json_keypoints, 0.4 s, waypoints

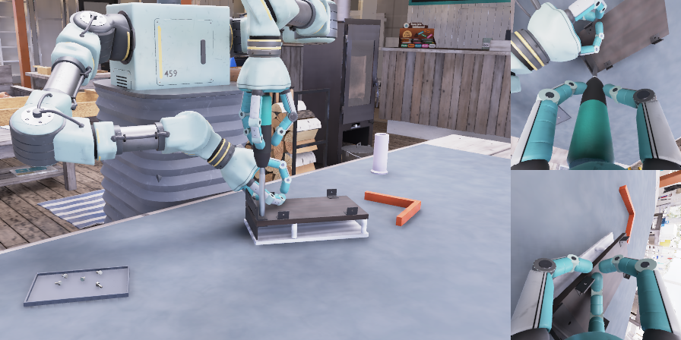R 478 22 51, 37 71 -60, 80 9 60, 11, tips 0 -14 133, 12 7 133, -11 8 132. L 541 -81 199, 0 0 -100, 42 91 1, 26, tips 0 20 145, 21 -11 147, -17 -9 146. Base. Camera 1268 -629 389, -78 57 -26, 59 81 1
{"right": {"points": [434.0, -63.9, 122.3, 465.5, 20.5, 41.5, 490.6, 23.2, 60.2], "thumb": [0.0, -14.3, 132.7], "index": [11.6, 6.6, 132.7], "middle": [-10.8, 7.9, 132.1]}, "left": {"points": [540.1, -81.1, 318.6, 550.3, -59.5, 198.8, 531.0, -101.6, 198.5], "thumb": [0.0, 20.5, 145.0], "index": [21.1, -11.3, 146.5], "middle": [-16.6, -9.5, 145.6]}, "base": [0.0, 0.0, 0.000]}

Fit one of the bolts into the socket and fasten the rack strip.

{"right": {"points": [434.7, -63.9, 116.2, 463.9, 20.3, 34.0, 491.8, 23.3, 54.3], "index": [11.3, 6.3, 132.9], "middle": [-16.5, 5.5, 134.5]}, "left": {"points": [542.1, -82.1, 318.4, 552.8, -59.9, 198.6, 533.1, -103.0, 198.3], "thumb": [0.0, 21.5, 144.7], "index": [22.1, -12.5, 146.8], "middle": [-17.6, -10.0, 145.6]}}
